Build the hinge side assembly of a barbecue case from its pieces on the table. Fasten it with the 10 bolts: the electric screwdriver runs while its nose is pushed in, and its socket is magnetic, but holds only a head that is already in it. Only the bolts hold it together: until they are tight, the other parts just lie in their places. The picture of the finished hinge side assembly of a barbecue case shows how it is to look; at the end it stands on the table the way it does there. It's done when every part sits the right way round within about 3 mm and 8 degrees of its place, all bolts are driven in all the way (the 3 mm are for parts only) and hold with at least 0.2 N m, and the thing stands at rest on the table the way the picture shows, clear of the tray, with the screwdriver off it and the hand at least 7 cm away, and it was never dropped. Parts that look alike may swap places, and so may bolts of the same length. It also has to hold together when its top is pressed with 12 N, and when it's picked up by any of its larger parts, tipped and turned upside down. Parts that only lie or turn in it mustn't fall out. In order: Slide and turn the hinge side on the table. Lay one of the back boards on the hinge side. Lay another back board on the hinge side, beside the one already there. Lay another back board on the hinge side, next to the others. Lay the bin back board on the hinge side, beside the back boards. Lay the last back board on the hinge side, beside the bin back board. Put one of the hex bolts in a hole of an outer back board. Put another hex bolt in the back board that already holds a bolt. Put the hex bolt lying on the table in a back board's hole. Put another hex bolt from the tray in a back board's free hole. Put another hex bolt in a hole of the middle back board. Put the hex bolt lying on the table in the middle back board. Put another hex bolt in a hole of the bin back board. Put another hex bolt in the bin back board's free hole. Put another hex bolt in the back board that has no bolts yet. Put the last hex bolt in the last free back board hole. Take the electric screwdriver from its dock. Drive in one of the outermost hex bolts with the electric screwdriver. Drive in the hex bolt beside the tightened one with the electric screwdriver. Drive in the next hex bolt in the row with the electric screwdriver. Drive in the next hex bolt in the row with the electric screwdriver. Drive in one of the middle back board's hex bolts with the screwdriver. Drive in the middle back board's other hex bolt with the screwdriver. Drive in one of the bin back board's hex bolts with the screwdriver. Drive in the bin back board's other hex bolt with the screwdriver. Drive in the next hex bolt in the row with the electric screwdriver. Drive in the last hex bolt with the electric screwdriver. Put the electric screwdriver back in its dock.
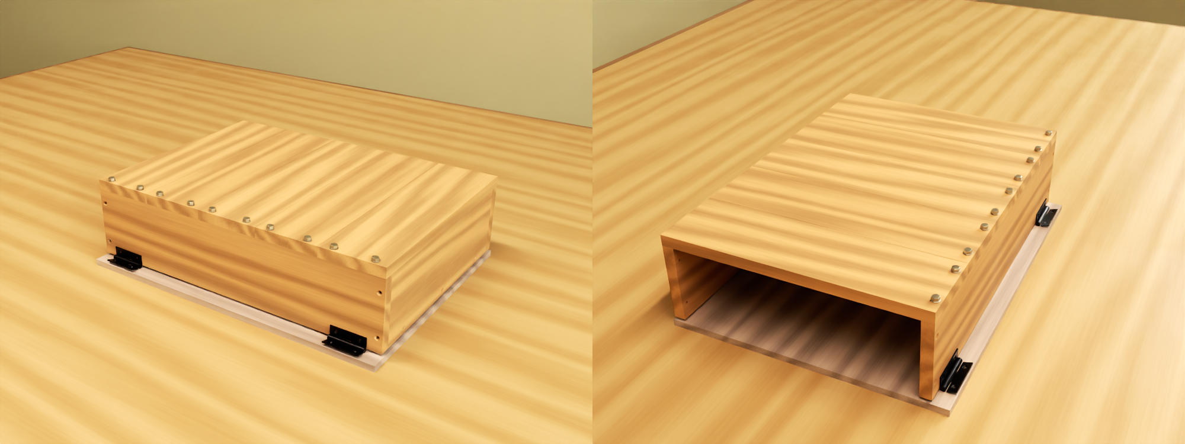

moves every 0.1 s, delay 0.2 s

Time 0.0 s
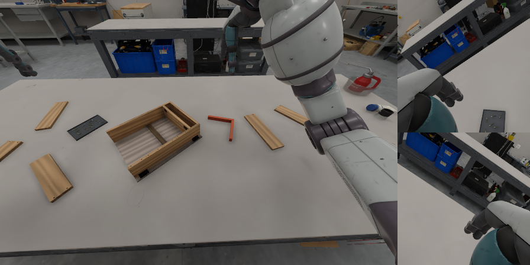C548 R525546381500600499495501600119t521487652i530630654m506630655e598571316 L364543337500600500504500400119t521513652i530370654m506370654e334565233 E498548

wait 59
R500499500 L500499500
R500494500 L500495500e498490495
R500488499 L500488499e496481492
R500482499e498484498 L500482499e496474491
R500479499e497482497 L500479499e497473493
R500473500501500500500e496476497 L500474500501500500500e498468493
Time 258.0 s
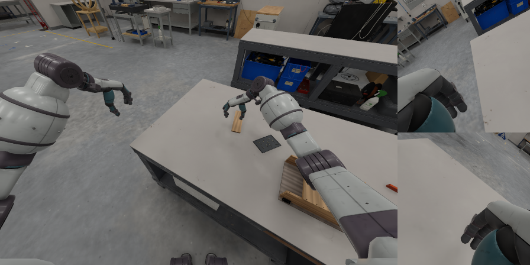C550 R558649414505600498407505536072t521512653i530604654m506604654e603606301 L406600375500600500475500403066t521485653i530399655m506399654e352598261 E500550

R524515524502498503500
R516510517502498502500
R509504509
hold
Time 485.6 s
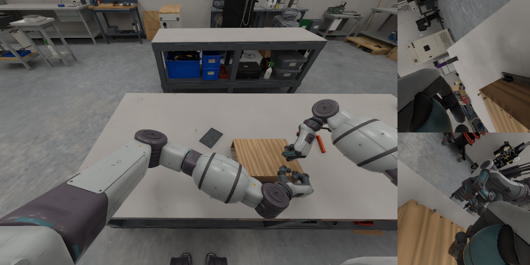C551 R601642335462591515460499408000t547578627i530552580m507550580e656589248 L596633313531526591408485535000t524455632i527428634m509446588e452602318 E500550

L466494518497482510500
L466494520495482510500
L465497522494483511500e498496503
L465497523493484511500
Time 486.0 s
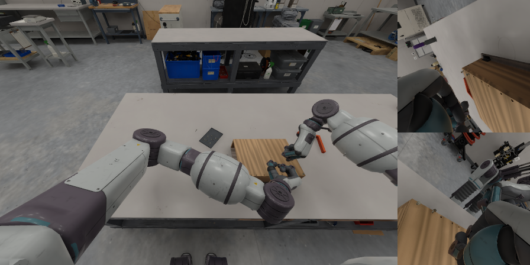C551 R601642335462591515460499408000t547578627i530552580m507550580e656589248 L581631320505531595405474514000t524456633i527428635m509446593e450601319 E500550

L466498525491485511500
L465501527489486510500e489494504
L464502529487487510500
L464503531486488509500
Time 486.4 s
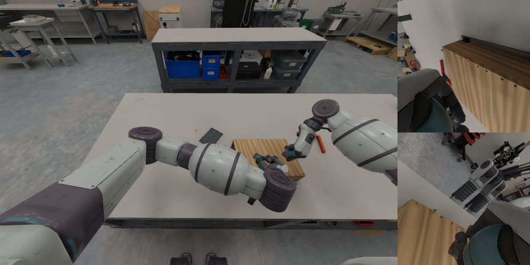C551 R601642335462591515460499408000t547578627i530552580m507550580e656589247 L566630329481540590408460499000t524456633i527428635m509446593e447599320 E500550

L465505532484490508500
L464506534483492507500
L464506535483493505500
L464507536482494504500
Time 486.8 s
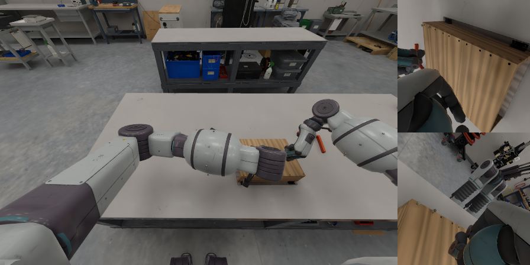C551 R601642335462591515460499408000t547578627i530552580m507550580e656589247 L550632341463554576414449495000t524456633i527428635m509446593e438596321 E500550

L463510538481496502500e470492500
L464511539481497500500
L465512540481499498500
L466514539481500497500
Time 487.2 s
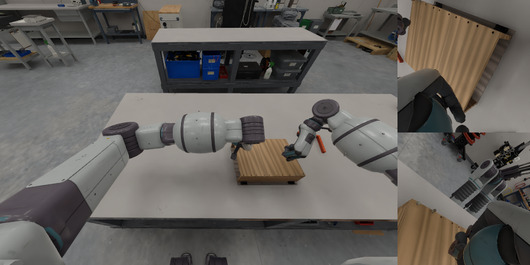C551 R601642335462591515460499408000t547578627i530552580m507550580e656589247 L535637355456569557417444503000t524456633i527428635m509446593e426594321 E500550

L466514541481501495500
L467516541482502493500
L468516542483503491500
L468518541484503490500
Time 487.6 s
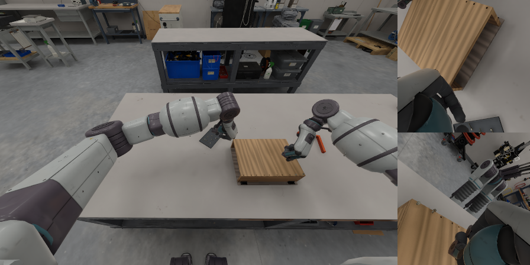C551 R601642335462591515460499408000t547578627i530552580m507550580e656589247 L521643370460584537414452518000t524456633i527428635m509446593e417593319 E500550

L469518541485503489500
L470520541486504488500
L471520542488504487500
L473522541489504486500
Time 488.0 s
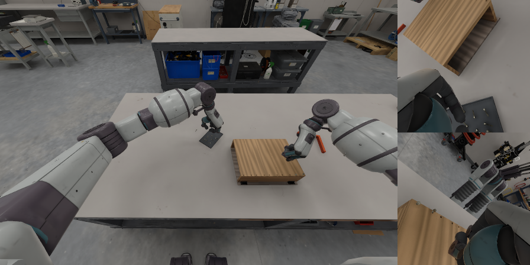C551 R601642335462591515460499408000t547578627i530552580m507550580e656589247 L509650386475595518410470531000t524456633i527428635m509446593e415594318 E500550

L475523540491504486500
L478522537492504488500
L484517529495503491500
L490512520497502494500
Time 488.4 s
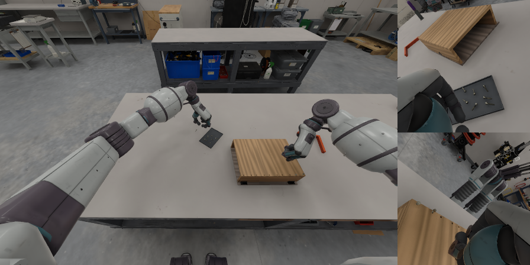C551 R601642335462591515460499408000t547578627i530552580m507550580e656589247 L499659402496600503408495540000t524456633i527428635m509446593e425594321 E500550

L494507510499501497500
hold
L499500501
hold
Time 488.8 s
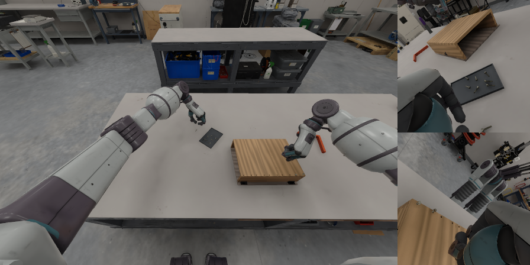C551 R601642335462591515460499408000t547578627i530552580m507550580e655589247 L495664408505600497409505542000t524456633i527428635m509446593e432591323 E500550

hold
hold
hold
hold
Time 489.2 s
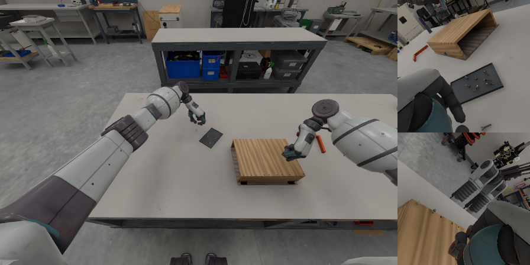C551 R601642335462591515460499408000t547578627i530552580m507550580e656589247 L495664409504600498409504542000t524456633i527428635m509446593e433591324 E500550

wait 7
L500502498
L499506494500501500500
L497512490500502500500
L496516487500503500500
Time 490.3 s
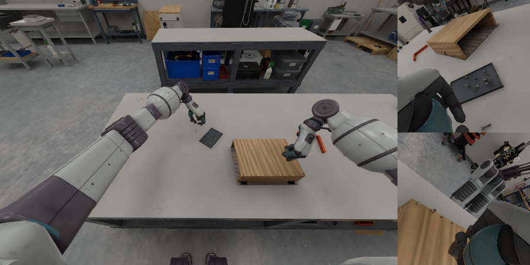C551 R601642335462591515460499408000t547578627i530552580m507550580e656589247 L495664408504600498409504542000t524456633i527428635m509446593e432592323 E500550

L496518487
L497517491500502500500
L499513495
L500509498
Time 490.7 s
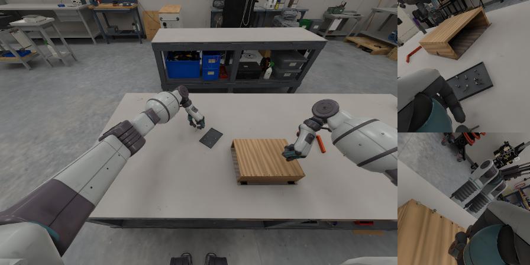C551 R601642335462591515460499408000t547578627i530552580m507550580e656589247 L494671403504600498411504545000t524456633i527428635m509446593e429596320 E500550

L501505500
hold
hold
L499500500
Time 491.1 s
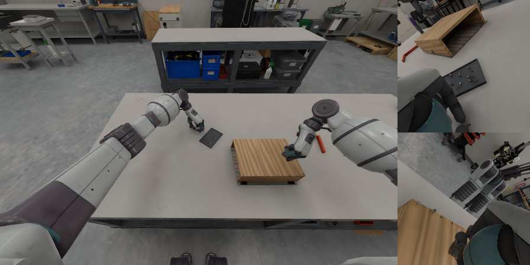C551 R601642335462591515460499408000t547578627i530552580m507550580e656589247 L494674402504600498411504546000t524456633i527428635m509446593e430597320 E500550

hold
hold
hold
L500502500
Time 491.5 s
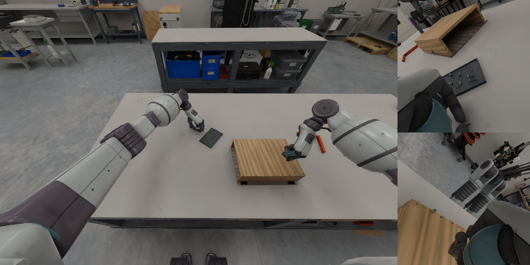C551 R601642335462591515460499408000t547578627i530552580m507550580e656589247 L494674403504600498411504546000t524456633i527428635m509446593e430597320 E500550

L499503500
L499504500
L499504500
L500505500
L500500500
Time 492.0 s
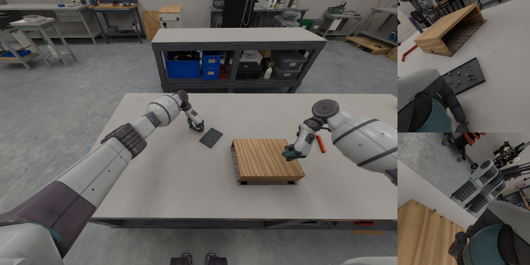C550 R601642335462591515460499408000t547578627i530552580m507550580e656589248 L493675403504600498411504546000t524455633i527428635m509446593e431597320 E500550

Li500499501
hold
hold
hold
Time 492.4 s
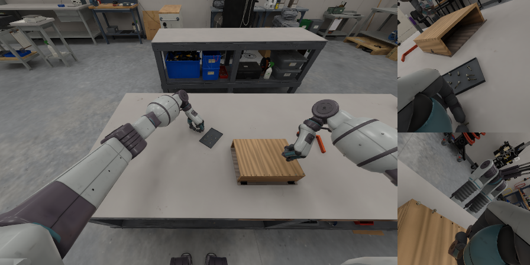C551 R601642335462591515460499408000t547578627i530552580m507550580e656589247 L493675402503600498411504546000t525456633i527428635m509446593e431597320 E500550

Li499500500
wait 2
L500501500
hold
Lt500498499i500502499m500500499
L500502500t500496498i501504498m500501496
hold
Lt500497499m500500496
L500500500i500501500m500500496
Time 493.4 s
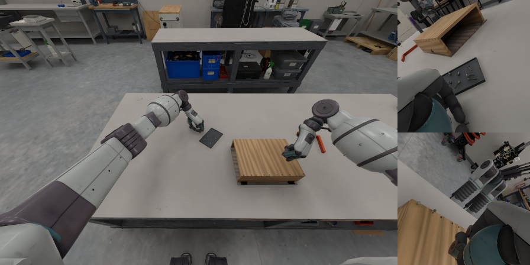C551 R601642335462591515460499408000t547578627i530552580m507550580e656589247 L493675403503600498411504546000t524453632i527430634m509446591e431597320 E500550

Lm500500496
L500501500t500499500i500501500m500500496
Lt500498500m500500496
L500502500i500501500m500500496
